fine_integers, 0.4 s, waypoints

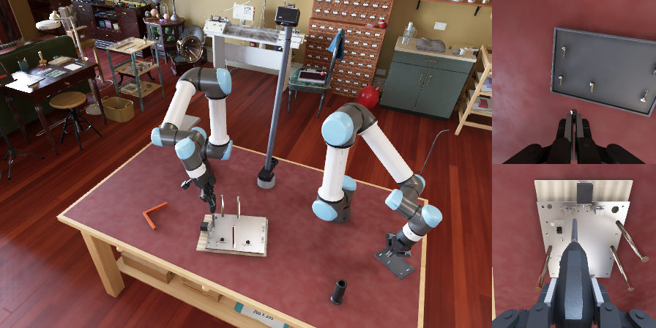R 476 -76 253, -11 32 -94, -94 -34 0, 32. L 277 693 85, -1 -27 -96, 43 87 -25, 2. Camera 1371 488 1252, -72 -33 -61, -42 91 2
47574,-7584,25270,-23809,16747,4133,3193,27702,69320,8502,6843,29902,-4118,161

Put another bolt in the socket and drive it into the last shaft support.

41936,4708,30430,-23914,16848,3993,2227,29997,58933,11453,2304,30883,-9911,0
